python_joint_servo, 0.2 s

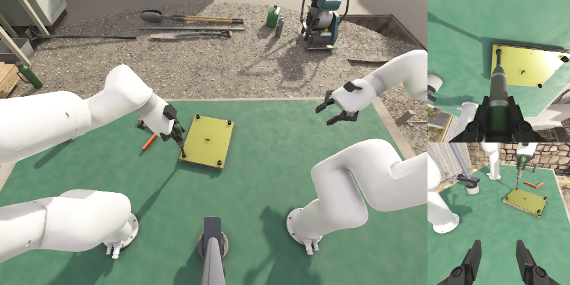R joints -87 28 59 110 16 100 -136, 400 -420 220, -31 80 -51, 93 37 0, 55. L joints 6 -27 15 151 42 56 78, 345 121 195, -5 -46 -89, 99 -13 1, 30. Camera -90 -1 795, 55 -1 -84, -2 -100 0
right.servo_j([-1.521, 0.482, 1.034, 1.917, 0.283, 1.744, -2.379])
right.gripper.move(0.055)
left.servo_j([0.112, -0.470, 0.266, 2.637, 0.727, 0.973, 1.369])
left.gripper.move(0.030)

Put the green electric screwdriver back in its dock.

left.servo_j([0.112, -0.469, 0.269, 2.645, 0.734, 0.965, 1.383])
left.gripper.move(0.000)
